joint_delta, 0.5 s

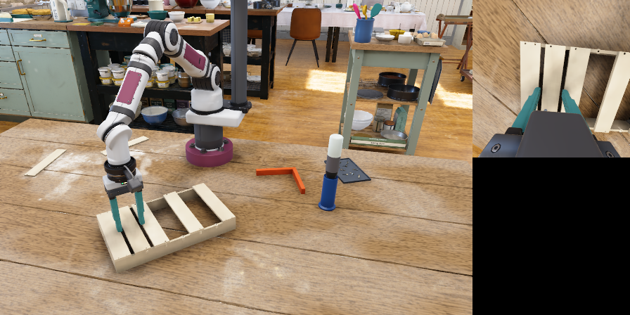R joints 7 50 81 -16 56 115, 477 -58 812, 0 0 -100, -69 72 0, 44. Camera 1113 360 1376, -86 -20 -47, -23 97 0

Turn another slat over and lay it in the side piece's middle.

R507477517498507506499
